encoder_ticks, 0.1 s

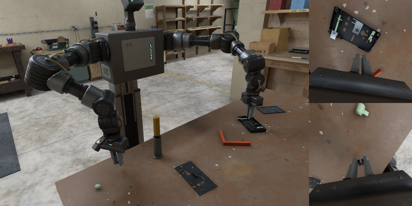R joints 92 49 -124 109 -56 -7 -154, 450 -346 50, 1 6 -100, -86 -51 -4, 18. L joints 92 33 -118 66 -66 12 17, 614 381 95, 0 0 -100, 95 -30 0, 7. Torso joints 739. Base. Camera 1142 -629 624, -75 53 -39, 59 80 -5
3098,2607,637,3291,1415,1966,295,18,3099,2428,708,2797,1292,2187,2239,7,739,0,0,2048

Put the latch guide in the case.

3079,2655,659,3389,1482,1939,360,15,3135,2452,721,2958,1279,2149,2211,9,743,0,0,2048
